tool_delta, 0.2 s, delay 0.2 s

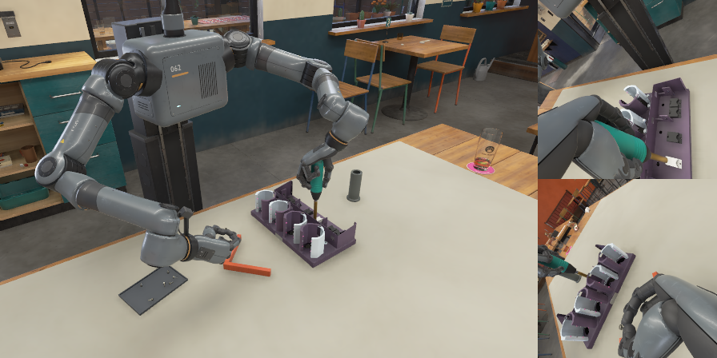R -121 625 770, 15 25 96, 83 49 -26, 0, tips 17 39 107, 24 51 109, 6 44 68, -13 42 60. L 136 566 923, 10 99 -11, 97 -12 -19, 28, tips 17 -25 123, 26 -70 124, 6 -69 124, -14 -43 56. Base. Camera 731, -1 51 86, 100 1 0

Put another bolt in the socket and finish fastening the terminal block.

R526524529479540507500t500501499i500498498m500500500r500500500 L501500505500500500485t502473491i501513497m499511496r500501501 B500500500
